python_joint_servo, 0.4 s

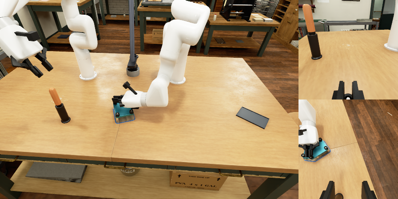R joints -10 0 5 102 36 74 -88, 576 -242 1120, 15 55 -82, 96 -26 0, 40. L joints 4 32 16 130 91 69 -160, 405 -28 839, -17 -97 -19, -98 17 0, 11. Camera 1093 190 1427, -76 -5 -64, -7 100 1
right.servo_j([-0.168, 0.008, 0.094, 1.782, 0.625, 1.285, -1.541])
right.gripper.move(0.040)
left.servo_j([0.074, 0.551, 0.283, 2.268, 1.592, 1.202, -2.800])
left.gripper.move(0.011)

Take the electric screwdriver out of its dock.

right.servo_j([-0.168, 0.008, 0.093, 1.771, 0.624, 1.294, -1.535])
right.gripper.move(0.052)
left.servo_j([0.071, 0.537, 0.283, 2.274, 1.590, 1.205, -2.793])
